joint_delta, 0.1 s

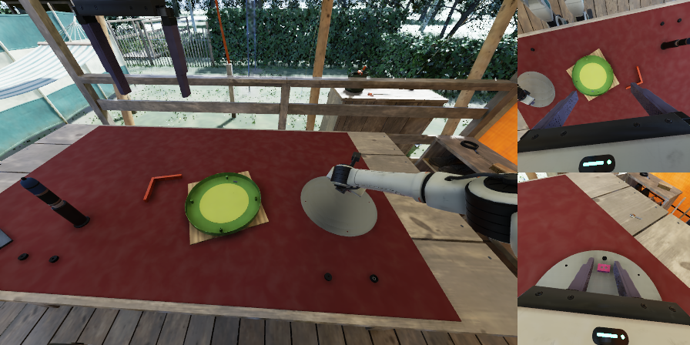R joints 80 23 -119 60 -135 59 108, 687 -337 32, 53 -47 -70, -67 -74 0, 48. L joints 124 31 -97 57 -71 114 -151, 526 271 460, 0 1 -100, -1 100 1, 128. Torso joints 373. Base. Camera 152 8 587, 72 7 -69, 9 -100 0

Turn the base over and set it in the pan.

R493499499495496493500500 B500500500
